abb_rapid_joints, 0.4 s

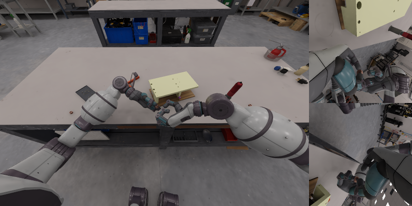R joints 63 54 -54 134 92 -44 -129, 501 21 157, 58 75 -32, -81 50 -31, 16, tips 24 33 133, 26 83 135, 8 54 93. L joints 48 34 -26 105 113 -90 87, 516 37 147, -59 -74 32, -6 44 90, 4, tips 24 -41 133, 27 -74 135, 9 -56 78. Torso joints 417. Base. Head 8 54. Camera 216 11 599, 58 8 -81, 14 -99 0
T_ROB_R: MoveAbsJ [63.0,54.4,-53.7,134.4,92.3,-43.8,-129.2], vmax, fine, tool0;
T_ROB_R: g_MoveTo 15.8;
T_ROB_R: Set_thumb [24.5,32.6,133.0];
T_ROB_R: Set_index [25.6,83.4,134.9];
T_ROB_R: Set_middle [8.3,54.1,92.5];
T_ROB_L: MoveAbsJ [47.8,34.1,-26.1,105.2,113.0,-90.4,87.4], vmax, fine, tool0;
T_ROB_L: g_MoveTo 4.0;
T_ROB_L: Set_thumb [24.2,-40.8,133.0];
T_ROB_L: Set_index [26.9,-74.1,134.9];
T_ROB_L: Set_middle [8.6,-56.3,78.4];
Set_torso [416.5];
Set_base [0.0,0.0,0.0];
Set_head [8.0,54.0];

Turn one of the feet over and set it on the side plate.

T_ROB_R: MoveAbsJ [63.3,53.8,-54.0,134.0,91.7,-44.1,-128.7], vmax, fine, tool0;
T_ROB_R: Set_thumb [24.0,32.6,133.0];
T_ROB_R: Set_index [25.4,83.5,134.9];
T_ROB_R: Set_middle [8.3,54.5,92.8];
T_ROB_L: MoveAbsJ [47.7,33.9,-26.1,105.6,112.8,-90.1,87.6], vmax, fine, tool0;
T_ROB_L: g_MoveTo 0.0;
T_ROB_L: Set_thumb [24.6,-45.1,131.4];
T_ROB_L: Set_index [27.4,-70.2,133.1];
T_ROB_L: Set_middle [8.6,-56.3,78.3];
Set_base [0.0,-0.1,0.0];
Set_head [7.9,54.0];
